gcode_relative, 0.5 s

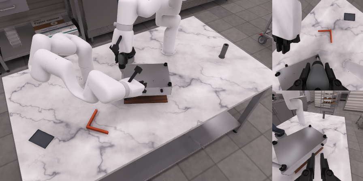R 501 -179 284, -30 81 -50, 94 34 1, 13. L 361 -214 361, 22 -26 -94, -76 -65 0, 36. Camera 1110 -552 1049, -58 33 -75, 49 87 0

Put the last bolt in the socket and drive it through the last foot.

T2 G91 G1 X-2.0 Y0.0 Z8.9 A0.0 B0.0 C-0.5 S0.0
